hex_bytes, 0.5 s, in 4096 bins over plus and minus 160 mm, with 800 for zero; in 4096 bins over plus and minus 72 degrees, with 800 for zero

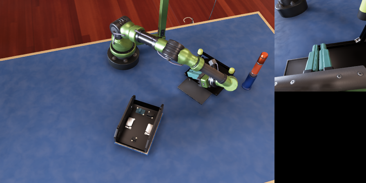R 271 1052 843, -66 44 61, 68 0 73, 6. Camera 1086, 0 82 57, 100 0 0

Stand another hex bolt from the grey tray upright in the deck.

7CE805812800800800F5D
